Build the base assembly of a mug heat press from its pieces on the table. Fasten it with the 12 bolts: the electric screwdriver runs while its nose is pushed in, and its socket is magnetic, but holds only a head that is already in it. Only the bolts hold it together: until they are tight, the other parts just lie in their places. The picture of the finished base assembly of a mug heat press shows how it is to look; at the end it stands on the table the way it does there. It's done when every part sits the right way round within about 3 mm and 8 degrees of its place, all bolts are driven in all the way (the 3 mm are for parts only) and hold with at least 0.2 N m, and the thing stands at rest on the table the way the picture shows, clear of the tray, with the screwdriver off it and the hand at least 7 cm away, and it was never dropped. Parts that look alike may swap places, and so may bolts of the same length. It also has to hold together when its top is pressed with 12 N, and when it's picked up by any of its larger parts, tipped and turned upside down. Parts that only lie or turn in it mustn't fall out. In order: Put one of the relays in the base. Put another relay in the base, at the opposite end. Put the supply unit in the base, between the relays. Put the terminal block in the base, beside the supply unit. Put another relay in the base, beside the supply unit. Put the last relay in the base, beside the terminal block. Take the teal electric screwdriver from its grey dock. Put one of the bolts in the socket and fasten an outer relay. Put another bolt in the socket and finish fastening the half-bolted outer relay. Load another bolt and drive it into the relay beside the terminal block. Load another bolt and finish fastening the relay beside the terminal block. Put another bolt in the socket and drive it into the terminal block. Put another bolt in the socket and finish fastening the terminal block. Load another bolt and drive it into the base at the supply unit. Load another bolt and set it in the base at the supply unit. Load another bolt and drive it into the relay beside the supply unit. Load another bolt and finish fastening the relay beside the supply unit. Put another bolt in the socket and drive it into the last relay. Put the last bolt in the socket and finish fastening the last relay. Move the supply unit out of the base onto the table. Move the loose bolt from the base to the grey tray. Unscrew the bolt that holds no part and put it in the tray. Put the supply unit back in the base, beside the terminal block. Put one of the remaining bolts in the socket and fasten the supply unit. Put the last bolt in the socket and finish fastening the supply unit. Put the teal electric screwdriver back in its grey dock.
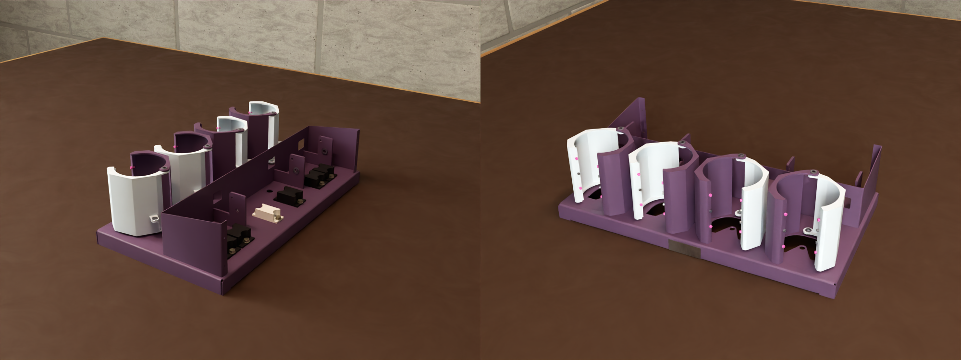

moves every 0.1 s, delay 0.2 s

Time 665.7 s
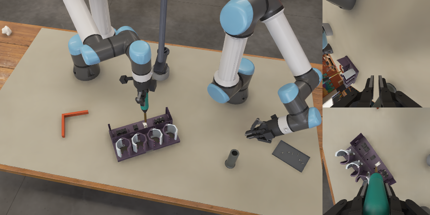C554 R483755442500600501527499596036 L604792421436575515556559442010

R500504499 L536507491475537487500
L537506491477539486500
L537506491480540485500
L537506491483540485500
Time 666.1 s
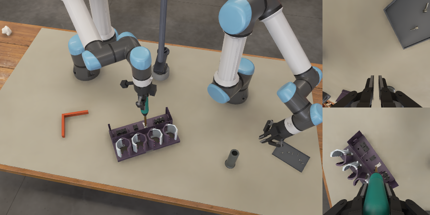C554 R483761442500600501527499596036 L620795417458590511520521404010

L536507491486540485500
L533509492489538486500
L526516494493530488500
L517521496496521491500
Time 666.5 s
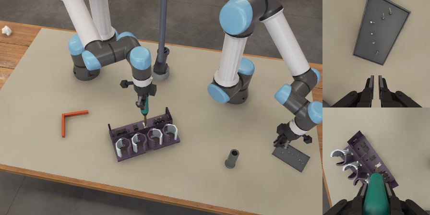C554 R483760442500600501527499596036 L636797414483598506464500407010

L508520498498511495500
L502514499
L500507500499501499500
hold
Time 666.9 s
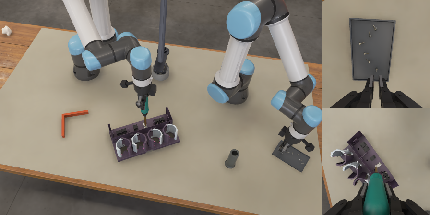C554 R483760442500600501527499596036 L642805412494600505441500419010

hold
hold
hold
hold
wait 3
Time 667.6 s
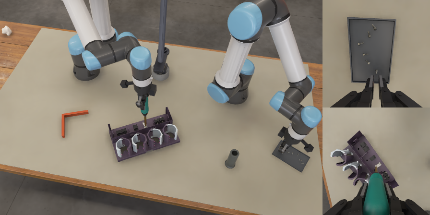C554 R483760442500600501527499596036 L642806412494600504441500420010

hold
hold
hold
hold
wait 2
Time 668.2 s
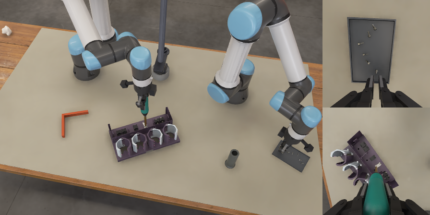C554 R483760442500600501527499596036 L642806412494600504441500420010

hold
hold
hold
hold
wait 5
